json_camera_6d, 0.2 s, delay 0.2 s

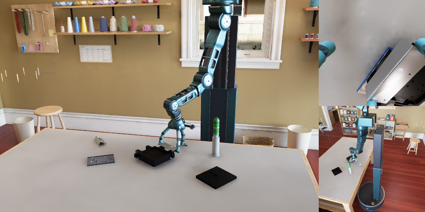R 83 217 1706, -13 97 18, -72 3 -69, 135, tips 0 -70 155, 68 39 153, -68 39 153. Base. Camera 1548, -3 -95 -30
{"arm": {"position": [0.083, 0.217, 1.706], "rotation": [0.681, 0.220, -0.698, -0.720, 0.030, -0.693], "gripper": 0.135, "thumb": [0.000, -0.070, 0.155], "index": [0.068, 0.039, 0.153], "middle": [-0.068, 0.039, 0.153]}, "base": [0.000, 0.000, 0.000]}

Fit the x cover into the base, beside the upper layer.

{"arm": {"position": [0.082, 0.230, 1.709], "rotation": [0.681, 0.222, -0.698, -0.720, 0.029, -0.693], "gripper": 0.120, "thumb": [0.000, -0.070, 0.155], "index": [0.056, 0.032, 0.157], "middle": [-0.055, 0.032, 0.156]}, "base": [0.000, 0.000, 0.000]}
